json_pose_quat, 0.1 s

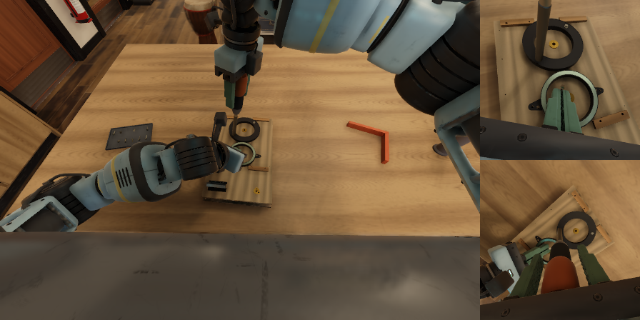R 558 12 193, -2 7 -100, 85 -53 -6, 52. L 484 16 49, 58 -33 -75, -50 -87 0, 2. Base. Camera 199 0 476, 51 1 -86, 1 -100 0
{"right": {"position": [0.558, 0.012, 0.193], "rotation": [0.037, -0.874, -0.485, -0.008], "gripper": 0.052}, "left": {"position": [0.484, 0.016, 0.049], "rotation": [0.093, 0.903, -0.239, 0.344], "gripper": 0.002}, "base": [0.000, 0.000, 0.000]}

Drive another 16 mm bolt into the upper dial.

{"right": {"position": [0.560, 0.011, 0.191], "rotation": [0.041, -0.959, -0.280, 0.005]}, "left": {"position": [0.485, 0.019, 0.033], "rotation": [0.085, 0.910, -0.238, 0.329], "gripper": 0.000}}
